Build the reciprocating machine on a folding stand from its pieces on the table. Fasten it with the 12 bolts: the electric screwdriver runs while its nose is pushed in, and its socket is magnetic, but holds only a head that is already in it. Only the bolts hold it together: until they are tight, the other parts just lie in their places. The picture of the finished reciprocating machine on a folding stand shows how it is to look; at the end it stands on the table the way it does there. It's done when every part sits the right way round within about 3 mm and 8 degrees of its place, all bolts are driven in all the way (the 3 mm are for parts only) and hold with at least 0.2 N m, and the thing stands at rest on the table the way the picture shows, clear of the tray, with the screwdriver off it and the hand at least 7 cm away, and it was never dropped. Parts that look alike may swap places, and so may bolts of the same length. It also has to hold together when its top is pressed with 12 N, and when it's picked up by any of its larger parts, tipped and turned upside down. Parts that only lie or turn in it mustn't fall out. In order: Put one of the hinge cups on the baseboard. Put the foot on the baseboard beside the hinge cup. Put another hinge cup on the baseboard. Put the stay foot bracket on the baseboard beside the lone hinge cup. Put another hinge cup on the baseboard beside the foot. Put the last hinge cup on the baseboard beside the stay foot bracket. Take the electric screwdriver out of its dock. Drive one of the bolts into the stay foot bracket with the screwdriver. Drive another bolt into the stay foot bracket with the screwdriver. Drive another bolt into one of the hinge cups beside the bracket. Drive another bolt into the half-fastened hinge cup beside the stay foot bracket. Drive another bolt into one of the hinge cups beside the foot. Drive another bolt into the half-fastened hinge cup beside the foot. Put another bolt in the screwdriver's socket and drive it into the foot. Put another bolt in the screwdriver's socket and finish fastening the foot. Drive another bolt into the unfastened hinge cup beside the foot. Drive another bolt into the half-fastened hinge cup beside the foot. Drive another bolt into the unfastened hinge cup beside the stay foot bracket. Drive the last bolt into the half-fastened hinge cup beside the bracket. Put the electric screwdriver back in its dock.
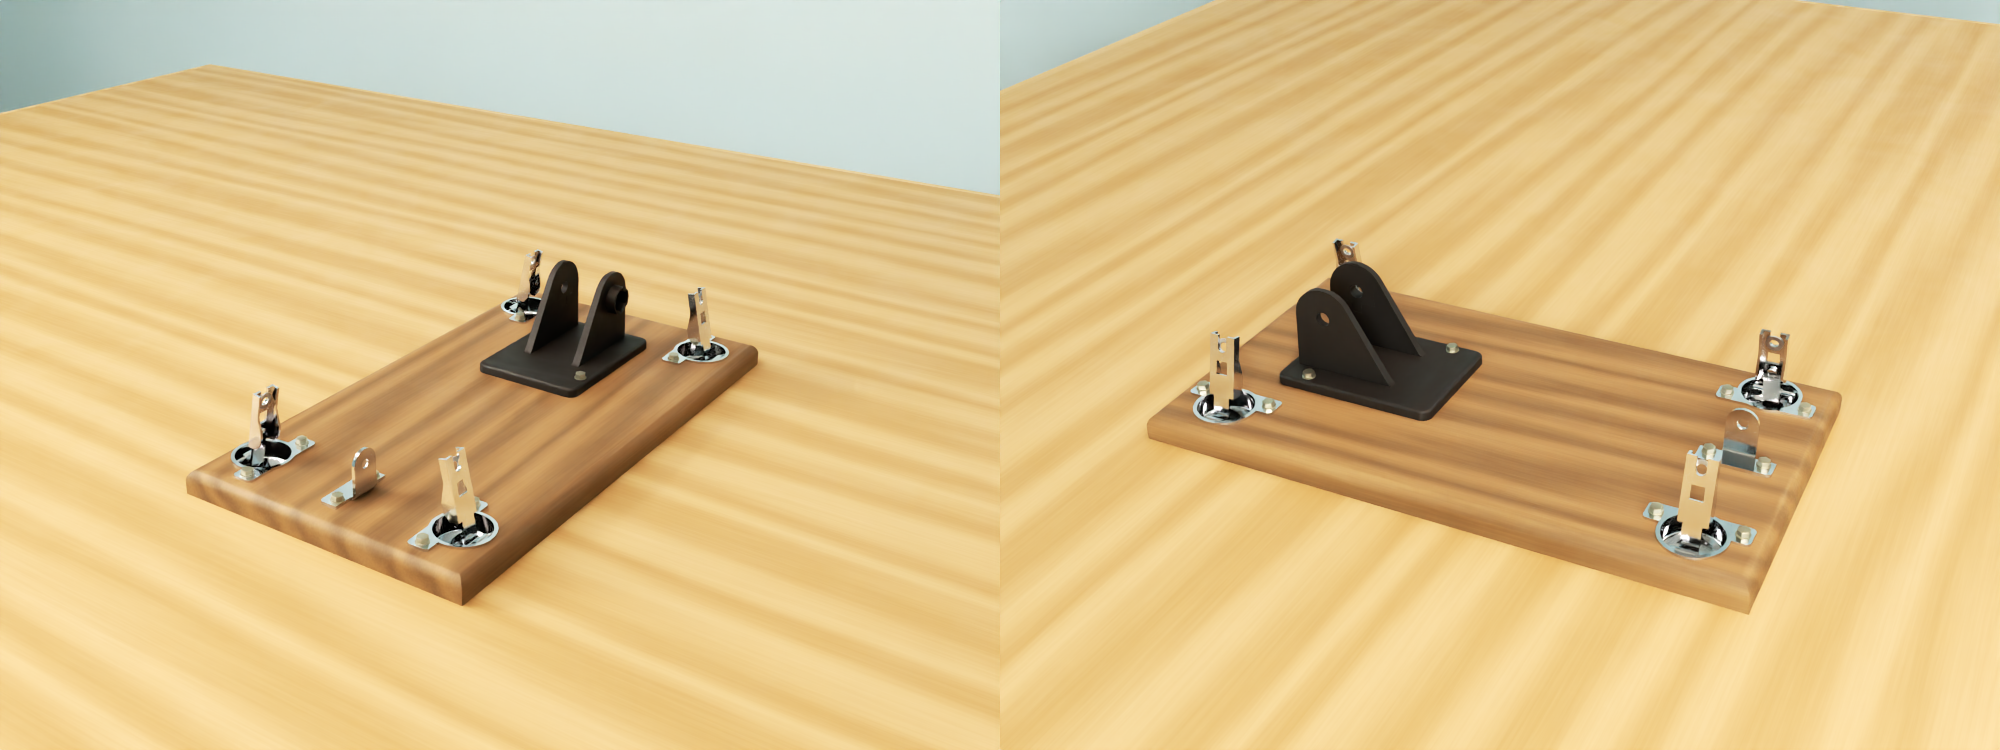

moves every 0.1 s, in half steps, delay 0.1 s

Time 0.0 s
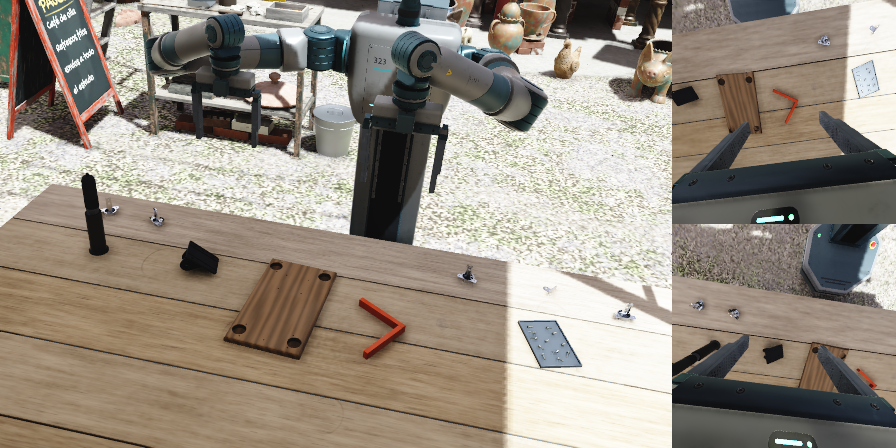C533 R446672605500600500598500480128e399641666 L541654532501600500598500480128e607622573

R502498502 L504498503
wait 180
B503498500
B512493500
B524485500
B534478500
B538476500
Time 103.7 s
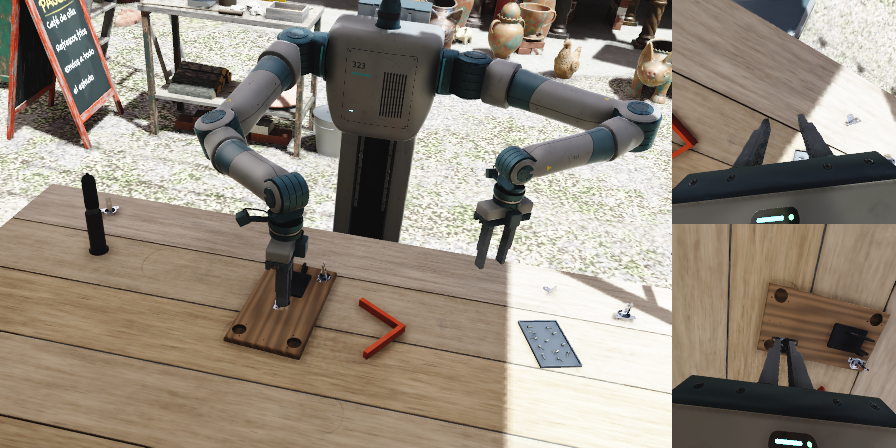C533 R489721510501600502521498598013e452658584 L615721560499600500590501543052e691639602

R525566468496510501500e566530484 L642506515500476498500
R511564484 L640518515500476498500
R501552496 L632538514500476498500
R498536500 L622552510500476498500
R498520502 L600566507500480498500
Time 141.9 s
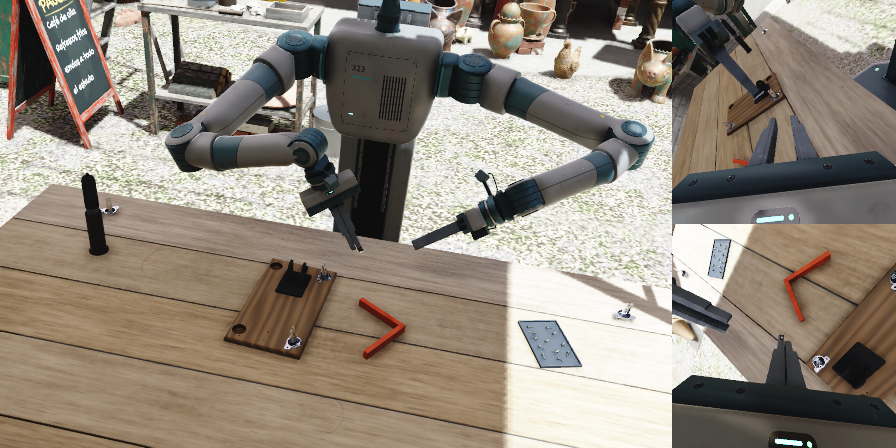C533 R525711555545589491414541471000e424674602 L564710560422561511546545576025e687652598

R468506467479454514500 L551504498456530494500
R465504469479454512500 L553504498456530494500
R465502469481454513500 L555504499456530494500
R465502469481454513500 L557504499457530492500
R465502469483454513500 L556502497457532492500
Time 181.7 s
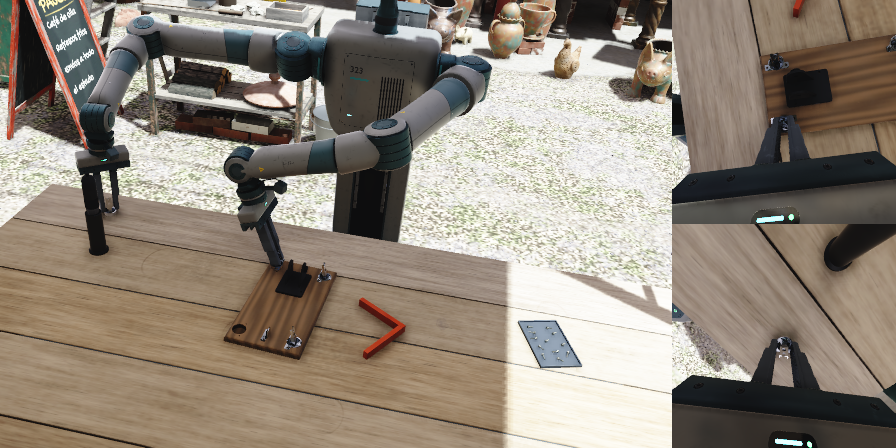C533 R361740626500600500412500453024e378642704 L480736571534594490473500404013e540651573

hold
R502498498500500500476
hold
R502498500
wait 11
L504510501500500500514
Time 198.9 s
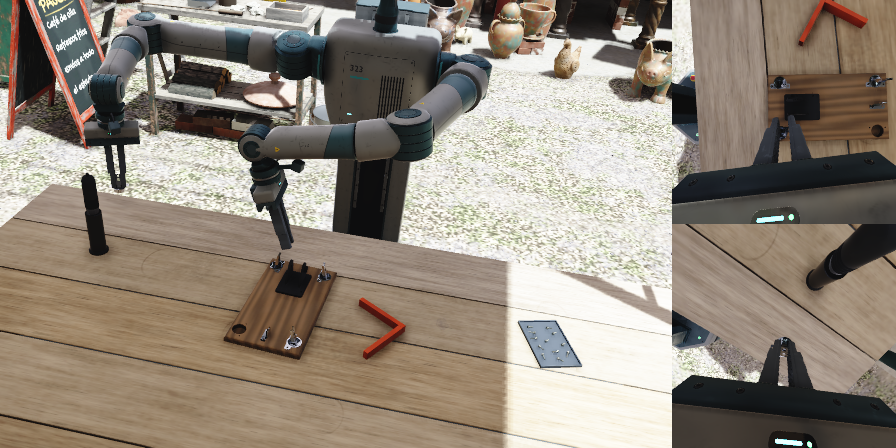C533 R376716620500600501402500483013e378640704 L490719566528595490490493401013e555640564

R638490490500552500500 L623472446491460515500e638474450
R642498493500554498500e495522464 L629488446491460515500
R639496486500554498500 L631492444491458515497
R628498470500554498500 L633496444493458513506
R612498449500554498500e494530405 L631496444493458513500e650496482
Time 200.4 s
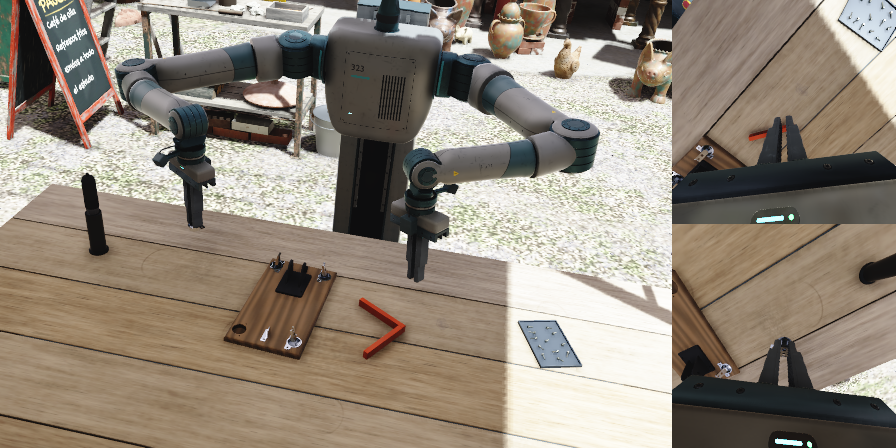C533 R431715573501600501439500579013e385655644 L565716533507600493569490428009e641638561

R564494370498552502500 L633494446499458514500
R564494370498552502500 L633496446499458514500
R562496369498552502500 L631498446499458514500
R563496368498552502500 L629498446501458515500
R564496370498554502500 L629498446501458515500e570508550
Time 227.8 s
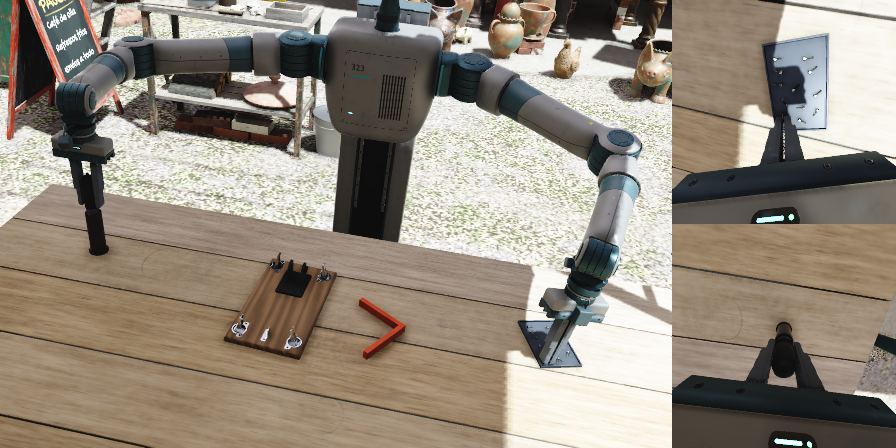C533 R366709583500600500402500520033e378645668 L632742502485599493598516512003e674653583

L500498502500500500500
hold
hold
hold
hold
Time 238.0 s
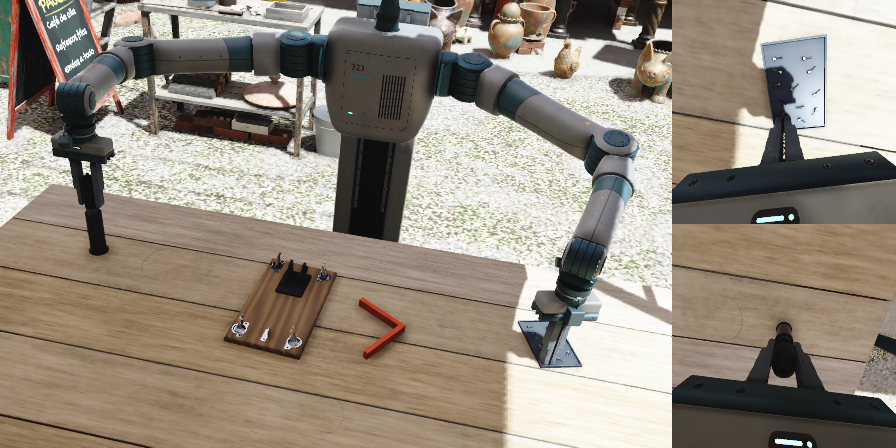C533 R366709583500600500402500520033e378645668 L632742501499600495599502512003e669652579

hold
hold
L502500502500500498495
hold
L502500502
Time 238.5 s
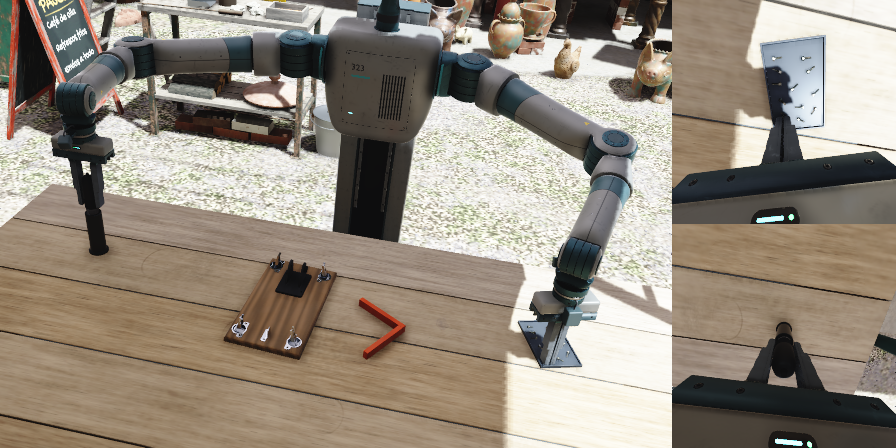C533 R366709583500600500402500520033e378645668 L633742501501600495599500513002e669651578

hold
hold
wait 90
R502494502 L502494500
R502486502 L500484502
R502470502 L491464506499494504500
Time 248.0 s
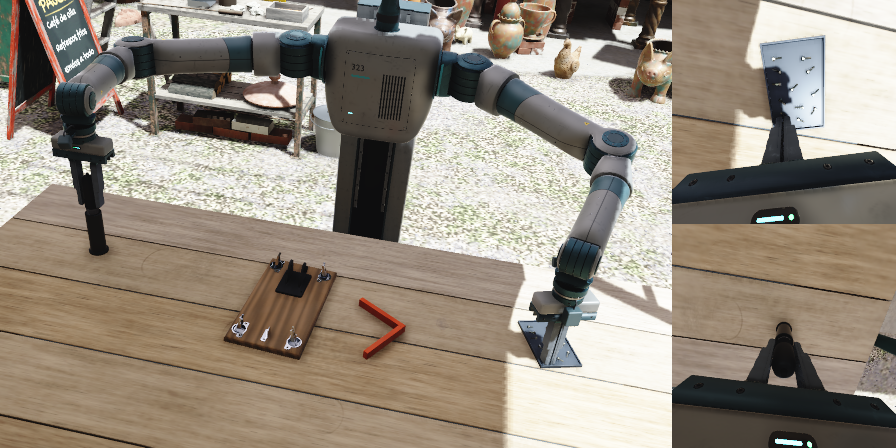C533 R366709583500600500402500520033e378645668 L633742501501600495599500513002e669651578

R502448502 L475444513501488506500
R502416502 L449434523504478513500
R502390502 L422434532507470518500e498476498
R502370500 L396446541508462522500
R506360501 L381458548510458522500
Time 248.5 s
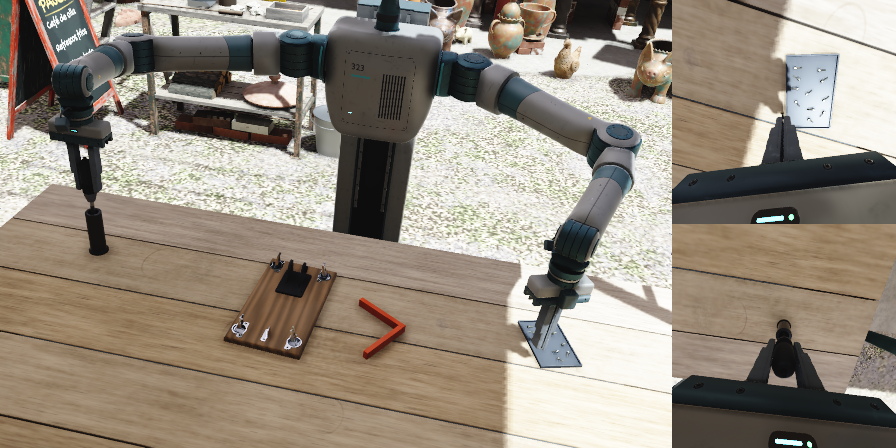C533 R366693583500600500402500520033e378640667 L622731505494600497596507527002e671647579

R517372497498498498500 L370472552511454525500
R534392492499494494500 L367480554513454525500e483504484
R562426486498488489500e508486469 L367484556515454525500
R587456480497484485500 L368486558518454524500
R607476476496482481500 L367484557520456524500
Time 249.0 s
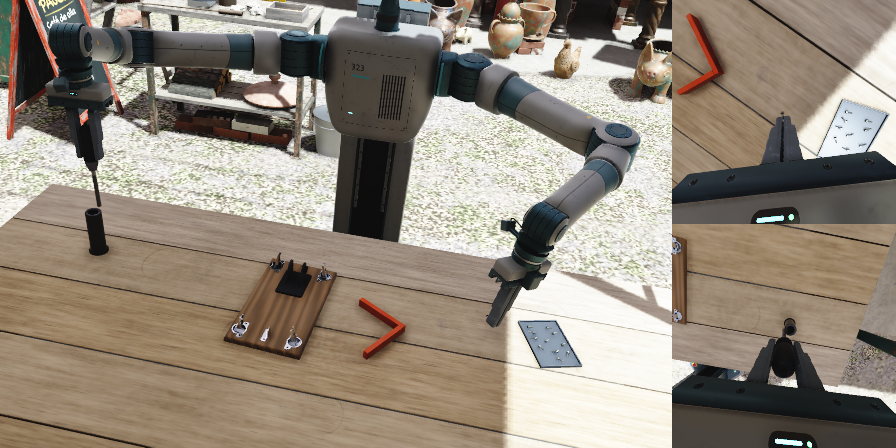C533 R373675581505600499401505515033e379636662 L596727515479598501581517556002e668647577

R618488472494480478500 L367486557520456524500
R622496471492480476500 L365486555522456523500
R622500471492480476500 L365486553522456523500
R622504471492480478500 L365484553524456523500e460514474
R622504469490480478500 L365484553524458521500
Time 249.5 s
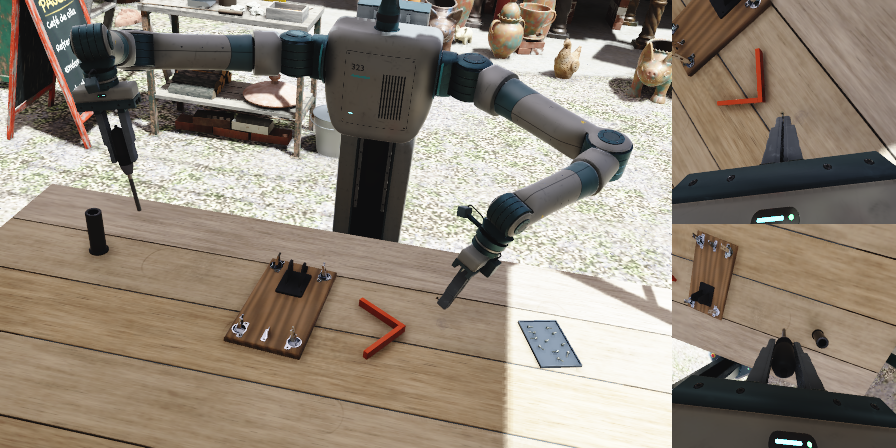C533 R396674575519598496402519501033e380637658 L570724526464593505557518580002e662650573

R622506469490480478500 L369482556526458521500
R622510471490480478500 L371484556526458521500
R624512471488480477500 L375484555529460520500
R626512470488480477500 L380484552527462519500e452518474
R628512470488482477500e510520467 L395486545524470515500
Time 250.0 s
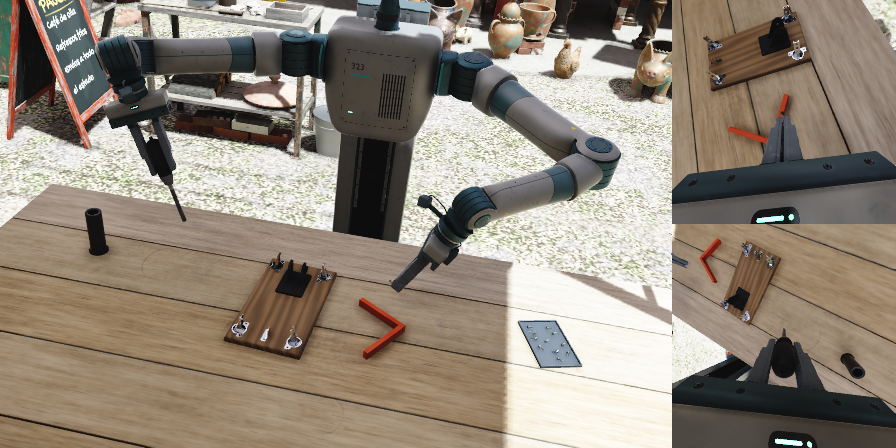C533 R419676569533594493406532486033e381640653 L544722536450586510531507595002e654653568

R628514470488482477500 L420490535518476512500
R628514472486482477500 L451492523513486509500
R628514472486482477500
R627514474484482479500
R626514472484482479500 L499498504
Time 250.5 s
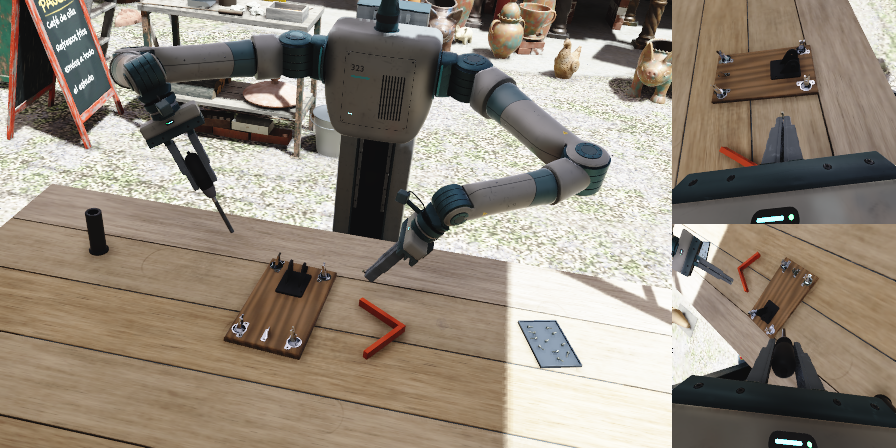C533 R444680563547587490414543472033e384645646 L534720541444582511521501598002e650655566

R628516472484482479500
R627516468484482479500e524534452
R629518468484484479500
R627516468482484478500
R630516468482484478500
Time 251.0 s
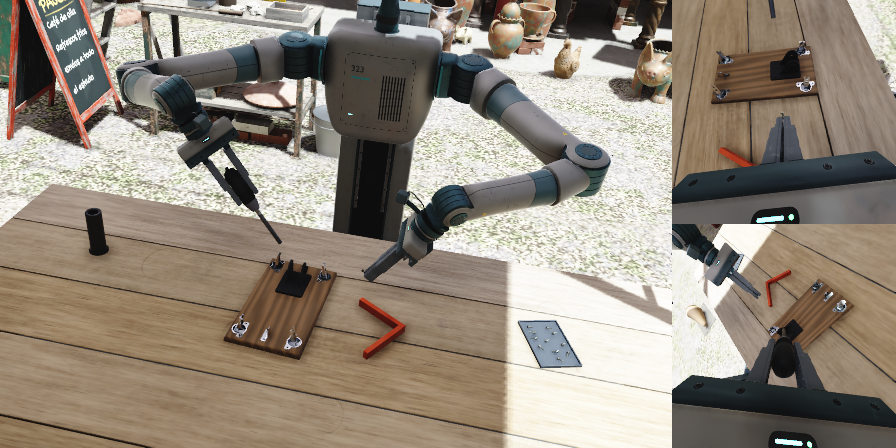C533 R468684556560579488425551457033e388651637 L534721541444582511521500598002e650655566

R630516468482484478500
R629520468481486480500
R624526469480486480500
R615532474483488482500
R600538479485490485500
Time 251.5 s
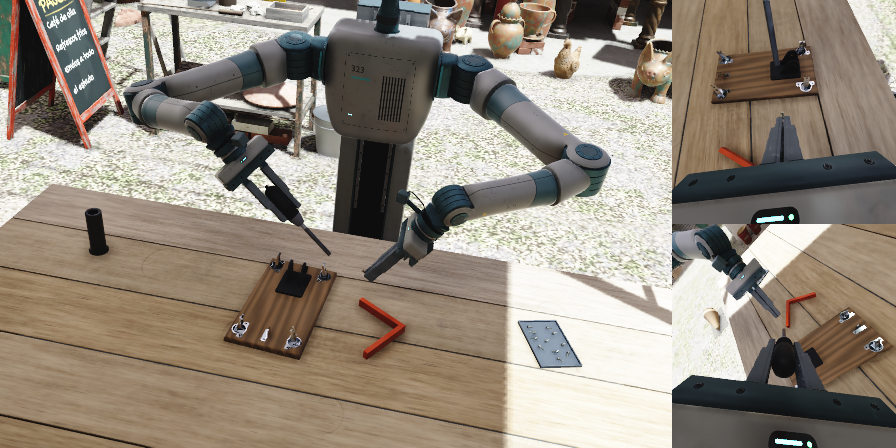C533 R492688550571569486437554444033e396661627 L534721541444582511521500598002e650655566

R576534486
R553528492
R529516496496500497500
R515508499498500498500
hold
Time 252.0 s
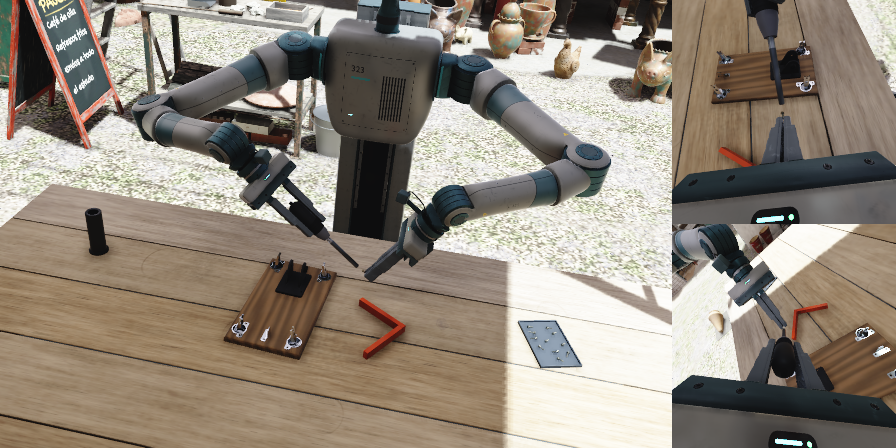C533 R503694547574565485441554440033e400667623 L534721541444582511521500598002e650655566

hold
hold
hold
L502496502
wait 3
L500498502
L500500502
hold
L500498502
hold
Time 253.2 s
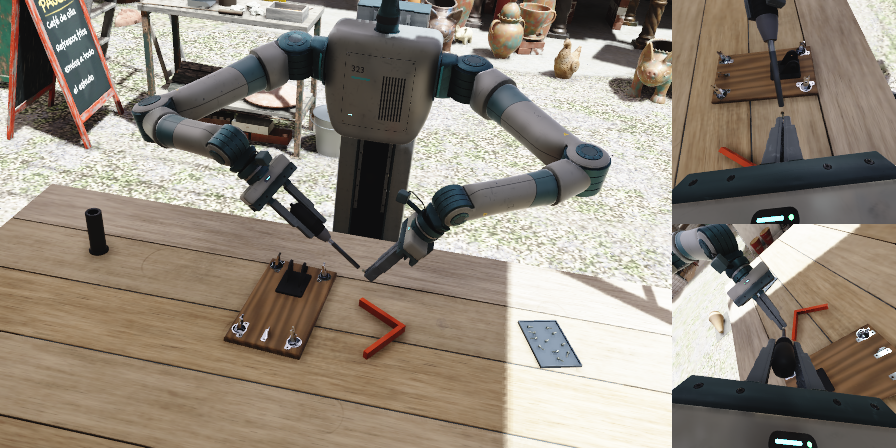C533 R503694547575565485441554440033e400667622 L534720541444582511521500598002e650655566

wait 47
R504498503498500498500
R506500501
R508504502
R508504502
R509506504
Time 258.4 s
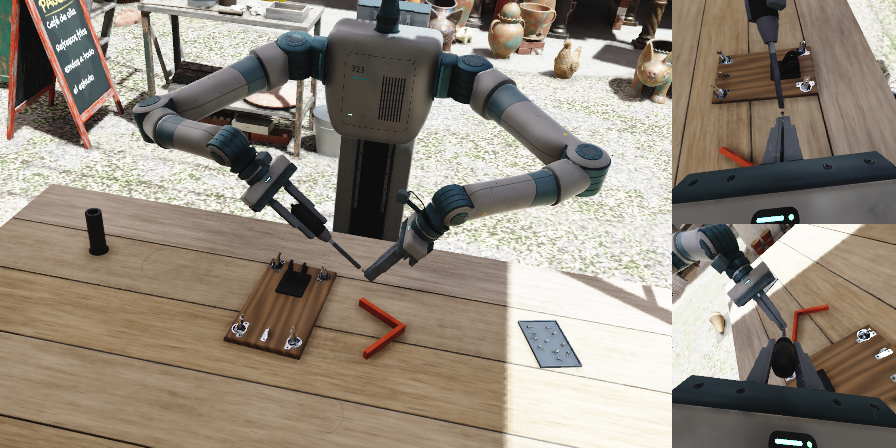C533 R504695547575564485442554439033e401668622 L534720541444582511521500598002e650655566

R509506504
R510504502
R508500502
R506496501
R508494502
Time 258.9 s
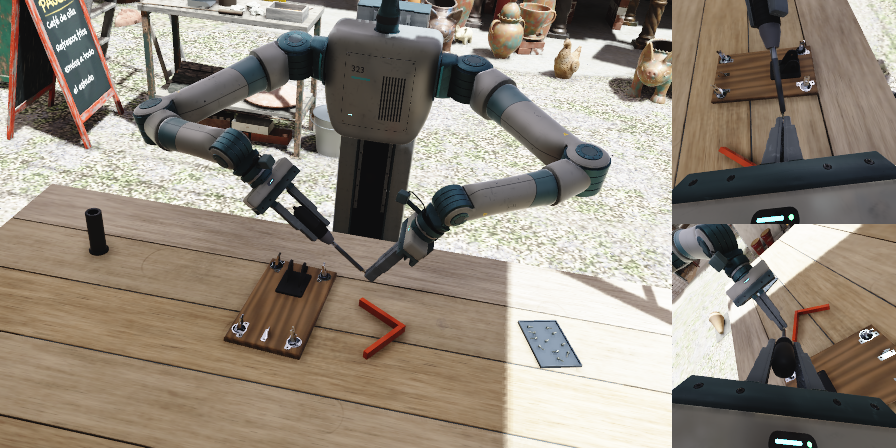C533 R505696547575564485441554440033e401668622 L534721541444582511520500598002e650655566

R508494502
R508494502
R515488499502500509500
R523478496504500523500
R523476496505500527500
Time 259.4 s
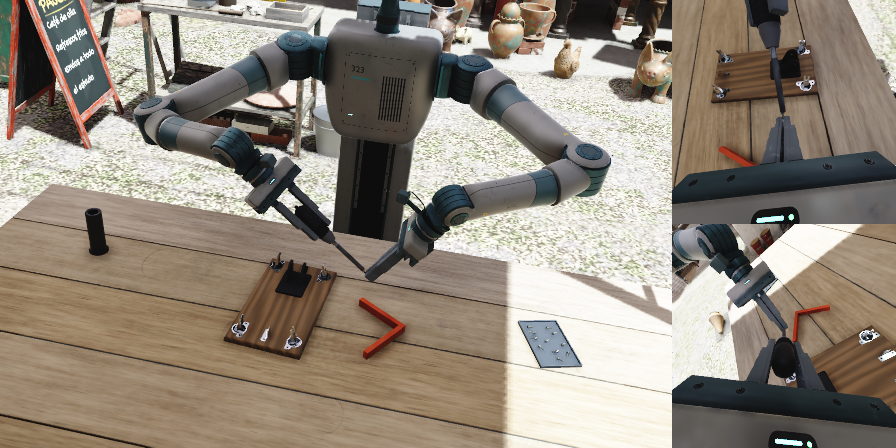C533 R506695547574566485440553440033e403666619 L534721541444582511520500598002e650655566

R519482498
hold
hold
hold
hold
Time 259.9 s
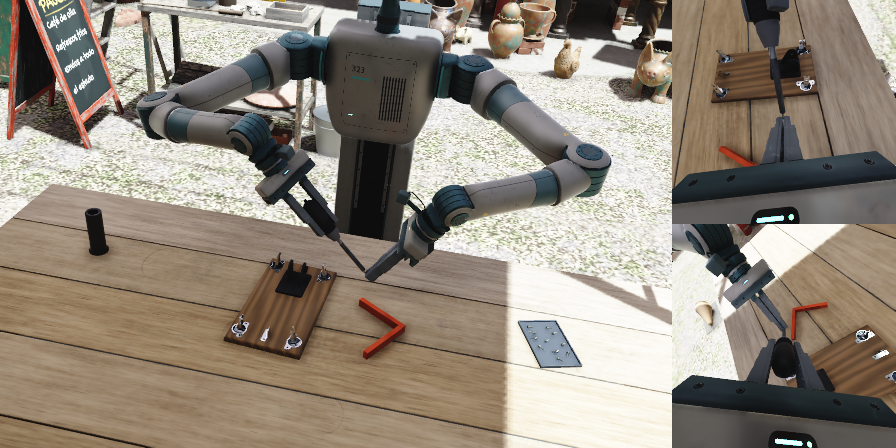C533 R509692546566574486435548441033e405661614 L534721541444582511520500598002e650655566

hold
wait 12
R498502502499500496500
R485512505495500483500
R472524507493500472500
R474524507495502475500
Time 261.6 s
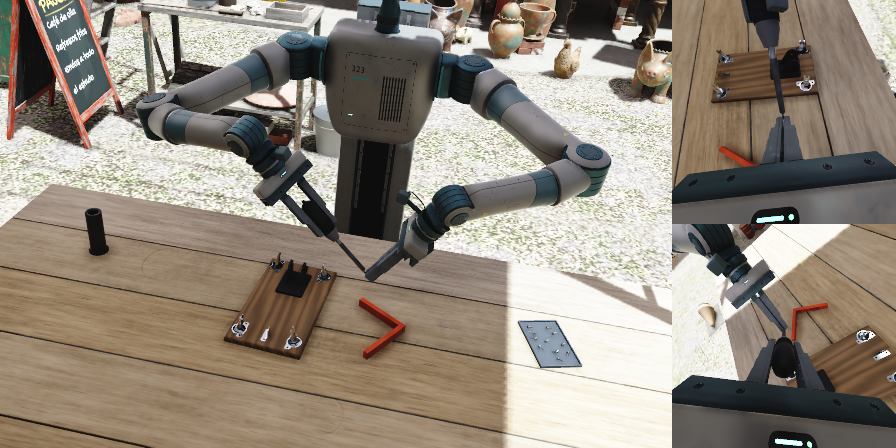C533 R507694546571569485438551440033e403664618 L534721541444582511521500598002e650655566

R487518506
R500508502499500494500
R506500501
R508498500
R510496502
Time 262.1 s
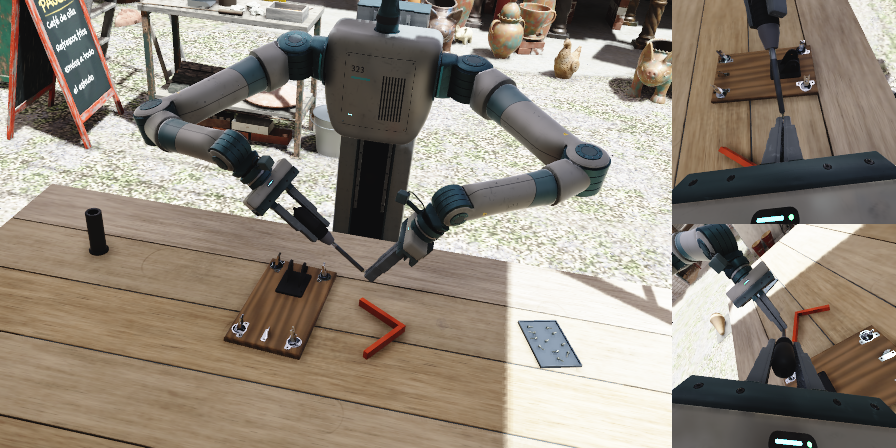C533 R505696547576563484442555440033e401669622 L534721541444582511520500598002e650655566

R510494502
R512492500499500504500
R521484498503500517500
R527476497505500525500
R523478498504500523500
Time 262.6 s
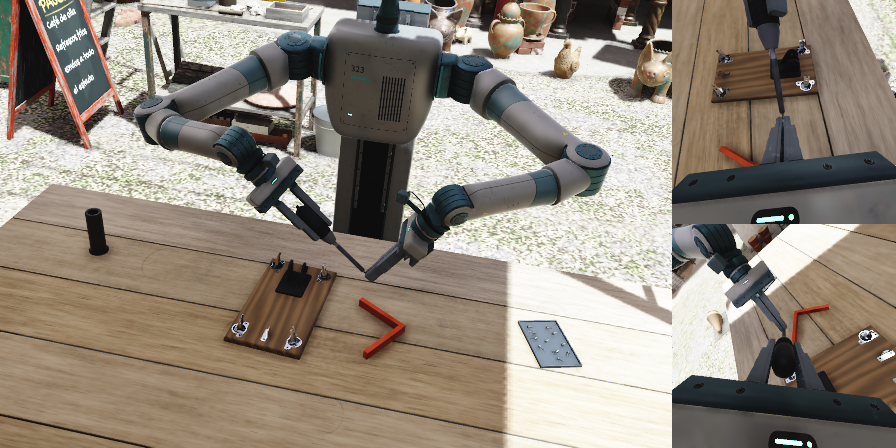C533 R507694546571569486438551441033e403664618 L534721541444582511520500598002e650655566

R516486499501500515500
hold
hold
hold
hold
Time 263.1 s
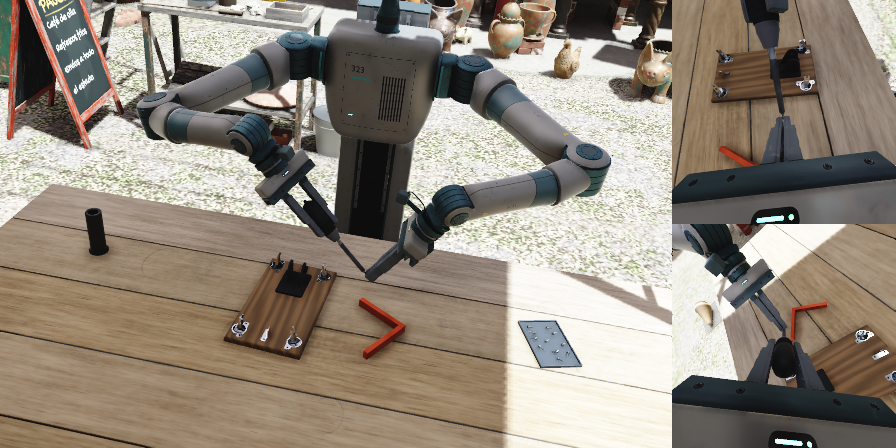C533 R509693546566574486435547441033e405661614 L534721541444582511520500598002e650655566

hold
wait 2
R504498503479478504500
R501498504449444510500
R501498504424416516500
R501498504409400517500
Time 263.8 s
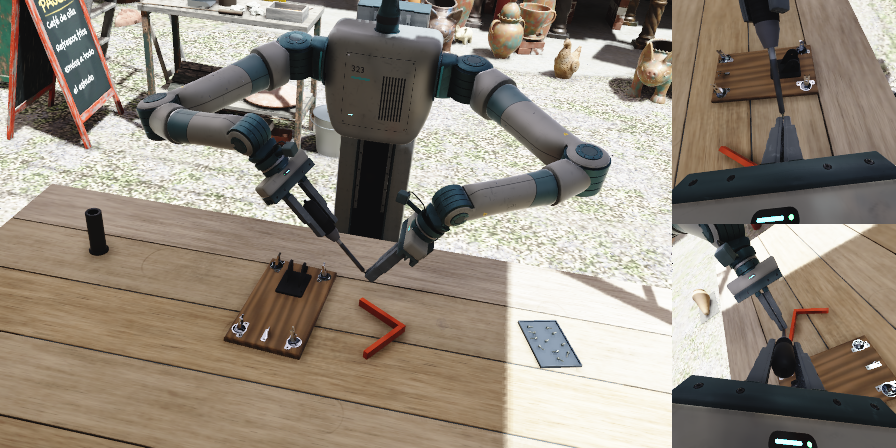C533 R509693546566574486448531420033e406662614 L534721541444582511520500598002e650655566

R501498504404394520500
R503498505402392520500
R503498505424414516500e507510493
R504498503453444511500
hold
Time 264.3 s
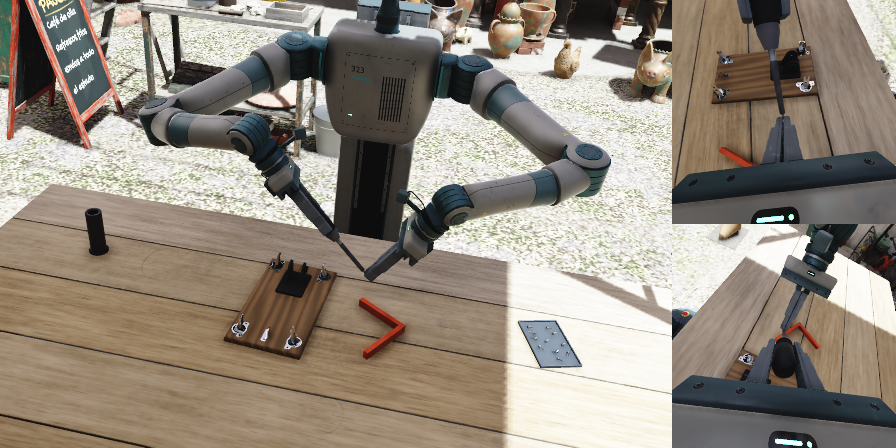C533 R509693546566574486506476403033e406665614 L534721541444582511520501598001e650655566

hold
hold
hold
R501498504500500498500
hold
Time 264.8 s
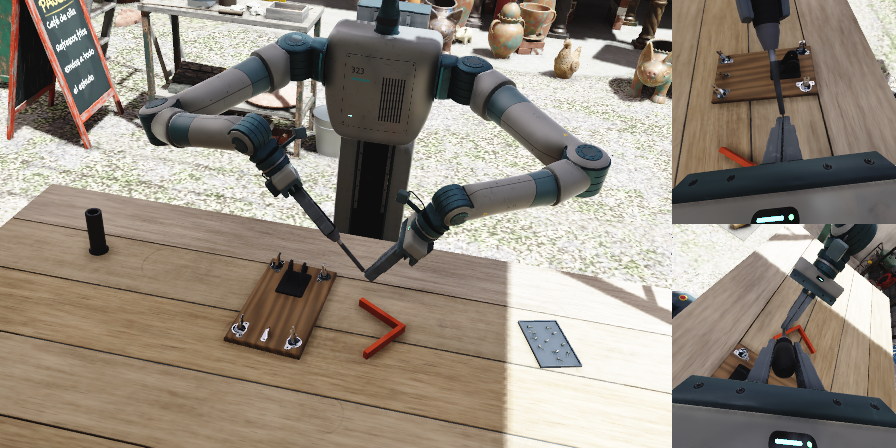C533 R509693546566574486511472405033e406665614 L534720541444582511521500598001e650656566

hold
hold
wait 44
L500498502500498500515
L500498502500498500509
hold
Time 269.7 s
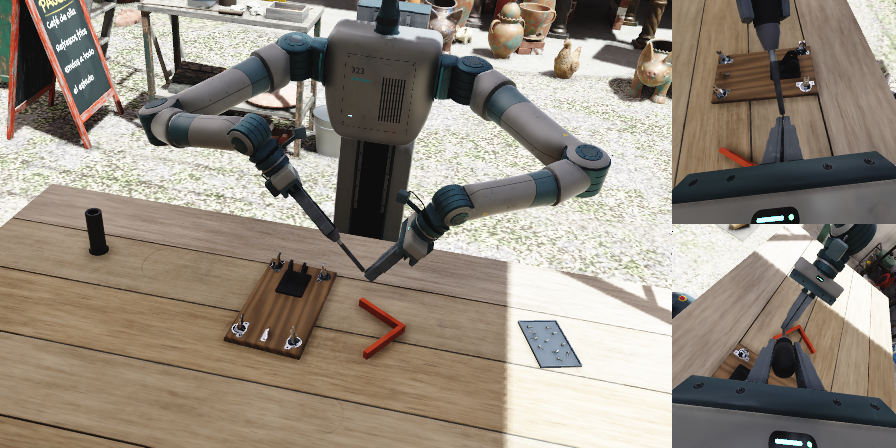C533 R509693546566574486511472405033e406665614 L534720541444582511520500598015e650655566

R498496502
hold
hold
hold
L504496503
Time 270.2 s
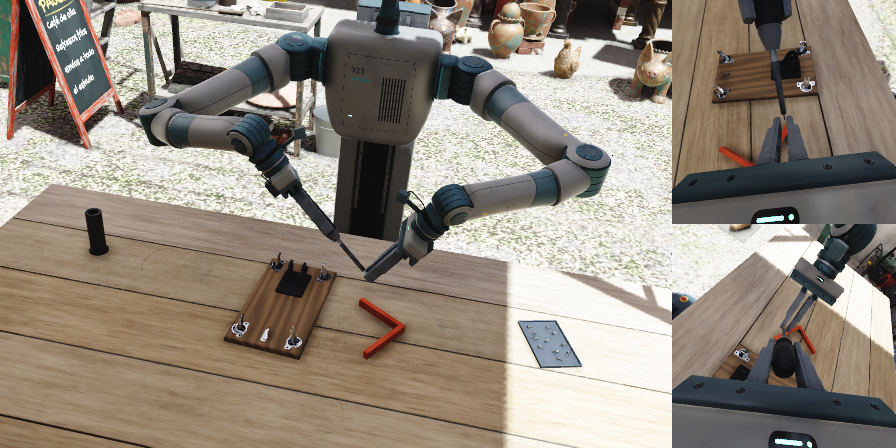C533 R509693546566574486511472405033e406665614 L534720541444582511520500598011e650655566

R500494502 L508494502
R494490501500500502500 L523490498498502498500
R486484497499500504500 L542488492495504495500
R472478486502500513500 L574494484490508490500
R459472472504500521500 L603502473485512483500e542474523
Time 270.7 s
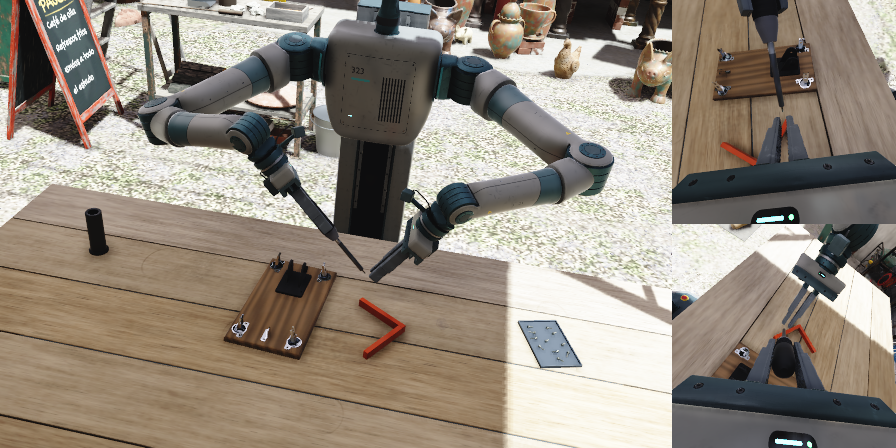C533 R507691546565575486512473404033e406663614 L539719540446583510521502598011e653654568

R448470453506500532500 L627510464480516476500
R439470435508500540500 L641516456477520471500
R435474426509500547500 L648520453478522469500
R432478421509500549500 L650520452478522467500
R432482420508500551500 L650520452478522465500e536476523
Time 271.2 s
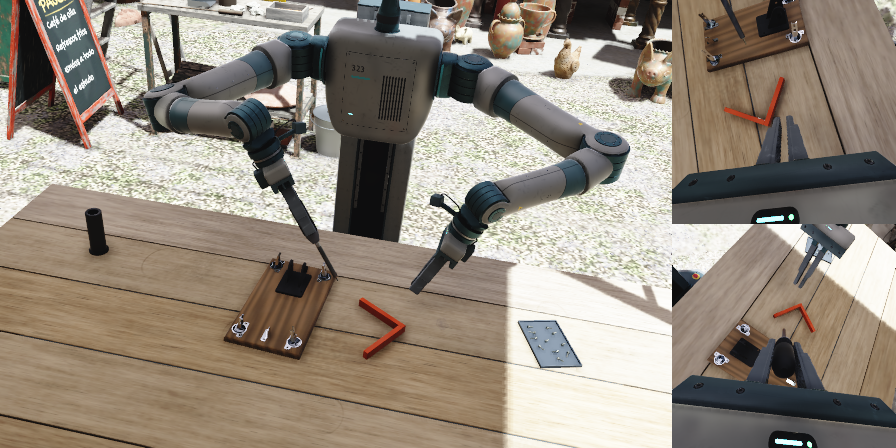C533 R495687533543590492518483403033e415649603 L566723531462593503535511593011e663649574

R432486420508500551500 L650518454478522465500
R434494420508502551500 L649520456481522464500
R438502423509502549500 L647520457483524464500
R444518430508500544500 L647520459483524464500e525486519
R452538442505500538500e588480456 L649516458485524462500
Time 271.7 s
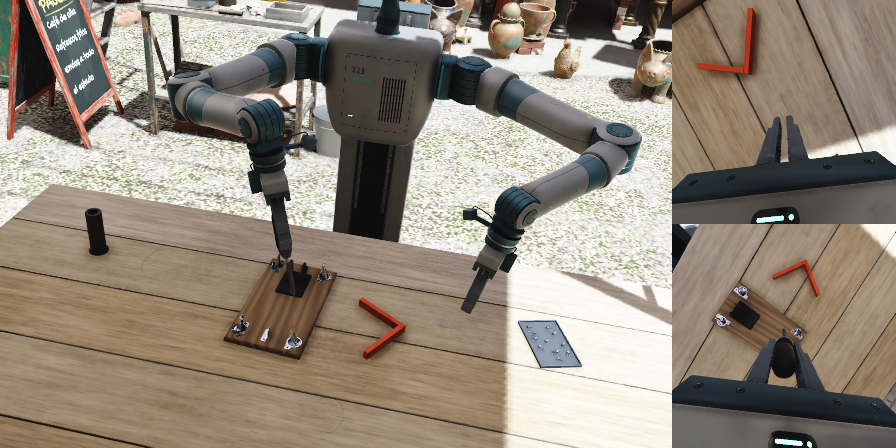C533 R483687518513599499521496402033e432637591 L595727522484599495552513585011e670646579

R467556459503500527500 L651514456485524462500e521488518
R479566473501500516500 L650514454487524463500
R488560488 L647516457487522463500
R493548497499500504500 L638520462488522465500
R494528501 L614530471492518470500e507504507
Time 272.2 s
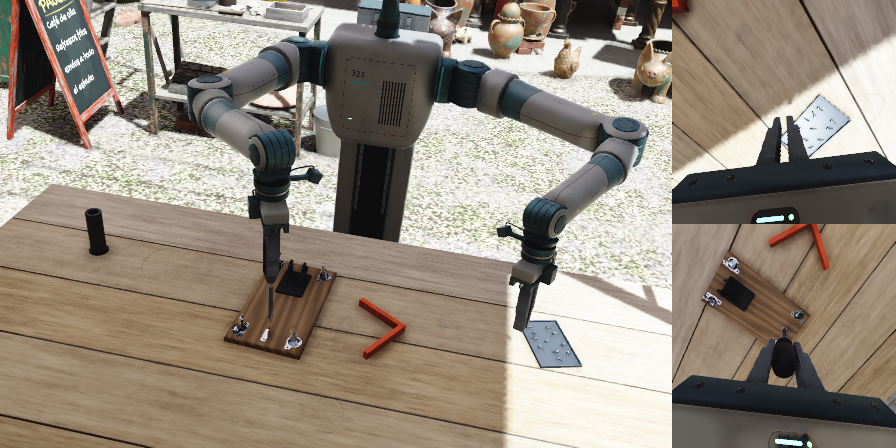C533 R479699512501600501522500402033e440639587 L624731512507599487567506574011e675645583

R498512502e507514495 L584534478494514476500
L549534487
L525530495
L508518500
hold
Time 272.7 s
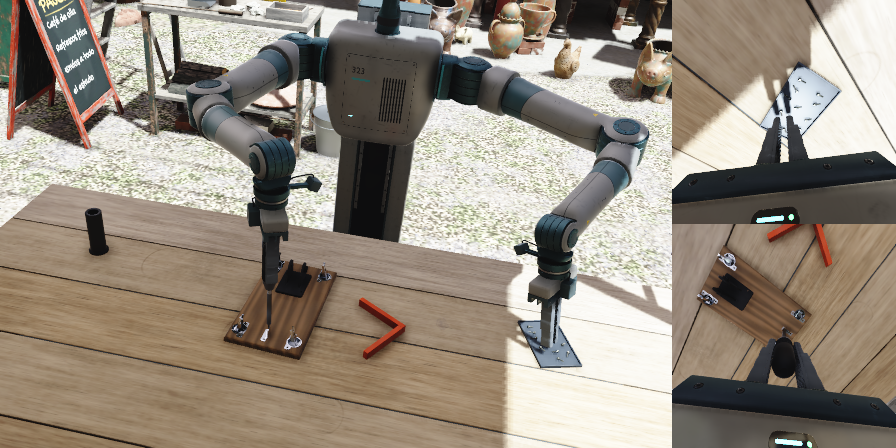C533 R479701511500600500522500402033e439640587 L635737509515597484571500570011e676646584

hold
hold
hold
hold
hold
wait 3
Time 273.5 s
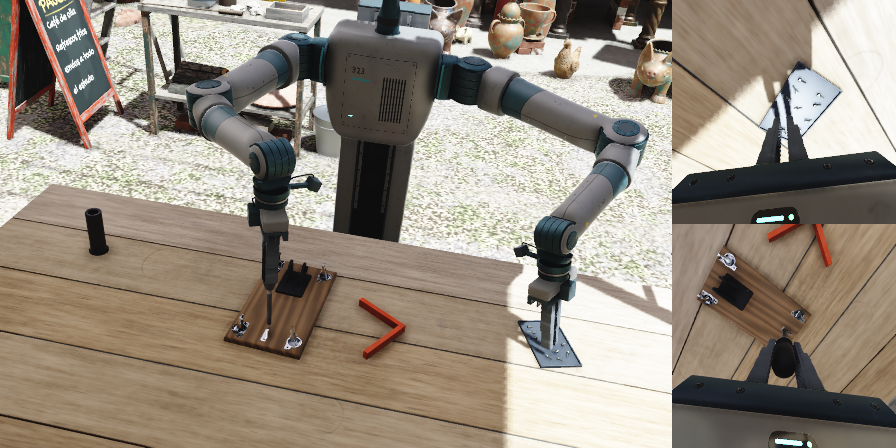C533 R479701511500600500522500402033e440640587 L635738509516597484571500570011e676646584

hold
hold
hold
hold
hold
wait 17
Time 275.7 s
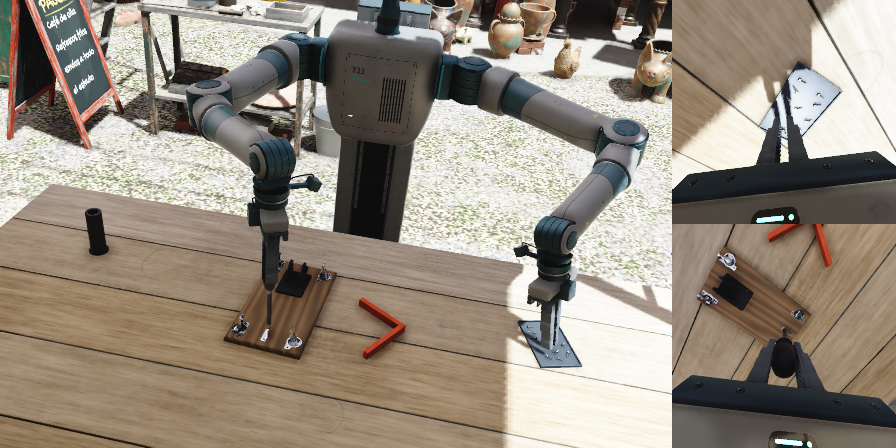C533 R479701511500600500522500402033e439640587 L635738509516597484571500570011e676646584

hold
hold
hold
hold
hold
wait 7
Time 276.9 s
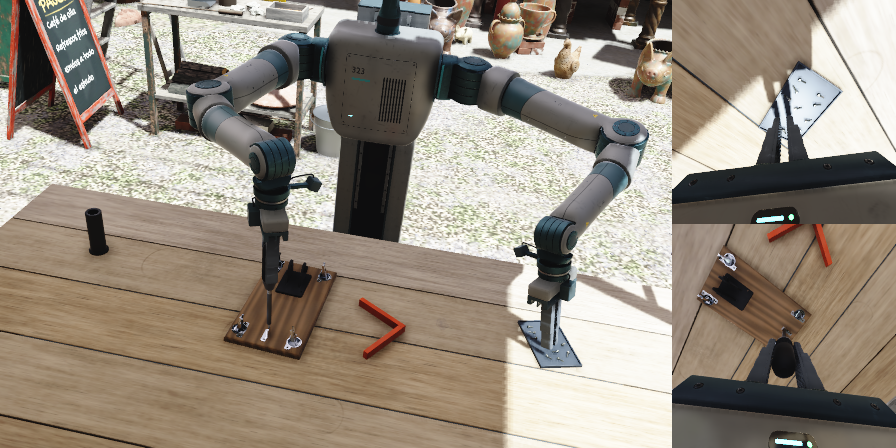C533 R479701511500600500522500402033e439640587 L635738509516597484571500570011e676646584

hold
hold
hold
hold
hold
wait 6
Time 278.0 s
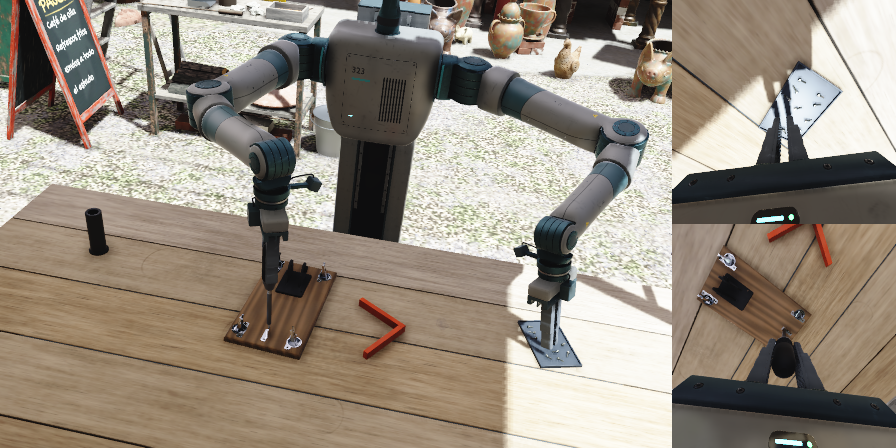C533 R479701511500600500522500402033e439640587 L635738509516597484571500570011e676646584

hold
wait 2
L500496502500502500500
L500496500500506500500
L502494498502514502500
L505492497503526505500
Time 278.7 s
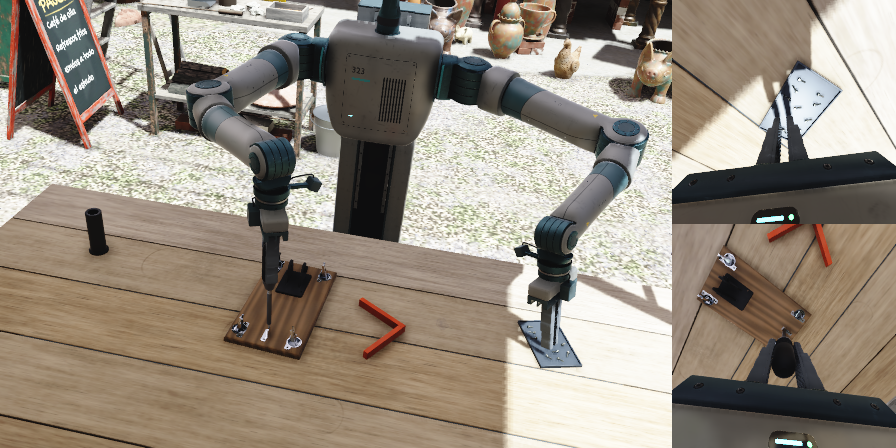C533 R479701511500600500522500402033e439640587 L635738509515598484573500568011e676646584

L509490496505536507500
L511490494505544507500
L513490494504548509503
L513490494502550509500
L513488494500550508500
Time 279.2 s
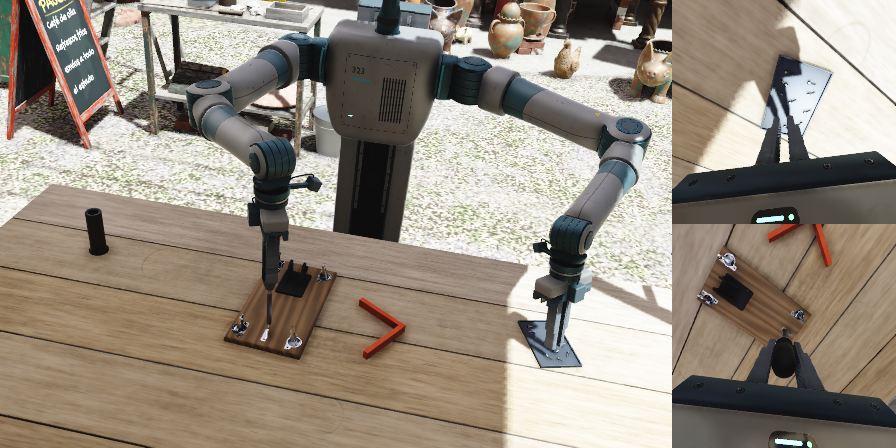C533 R479701511500600500522500402033e439640587 L637736508505599484589502545014e679646587

L513488496500550508496e510496512
Re509500496 L513488496500550508500
L513486494498552508500e508496510
L513488494498552510500
L514486492496552509500
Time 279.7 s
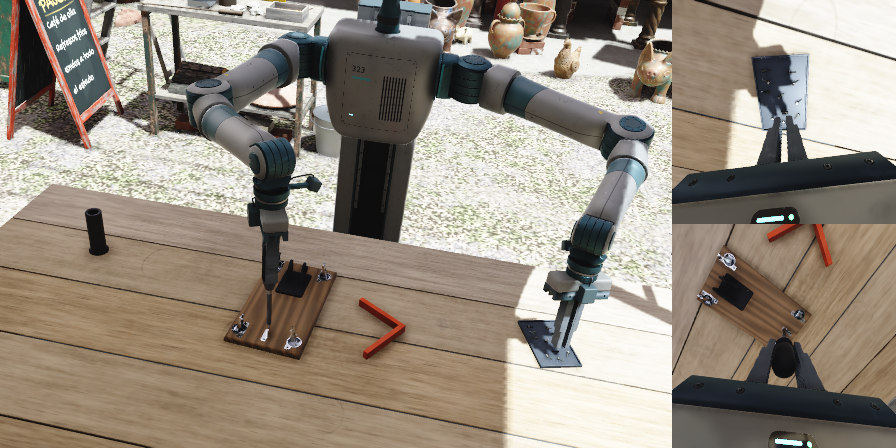C533 R479701511500600500522500402033e439640587 L640734506494599484599508512009e682646591

L513488494494550509500
L513488494494550509500
L514486492492550509500
L514490492492548509500
L511498494493542507500
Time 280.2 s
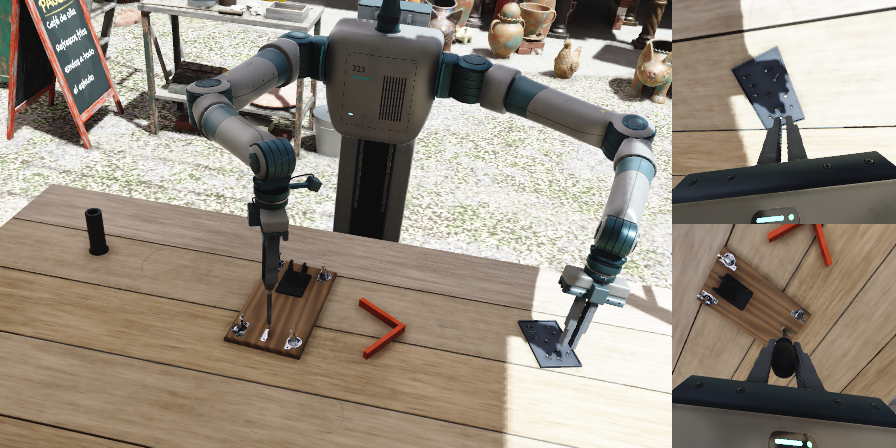C533 R479701511500600500522500402033e439640587 L643733504483597485596514478009e684647593

L509510496493534507500
L507520497495524503500
L504524501
L502520502
hold
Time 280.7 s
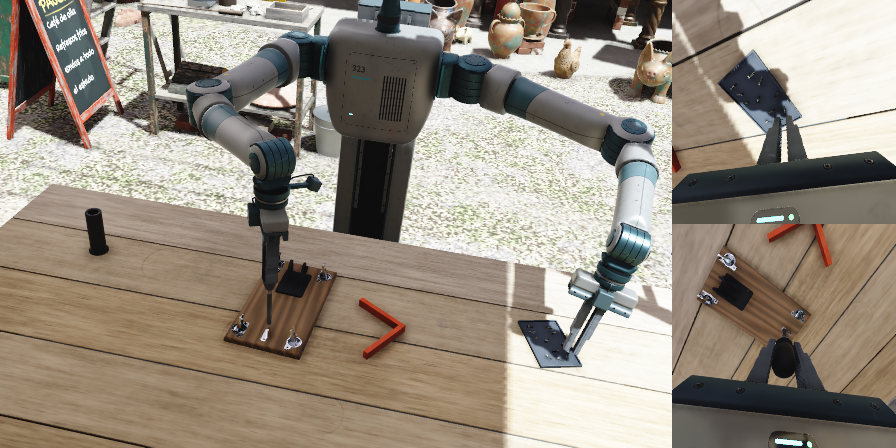C533 R479701511500600500522500402033e439640587 L645736504478596486591516462009e684649593

hold
hold
hold
hold
hold
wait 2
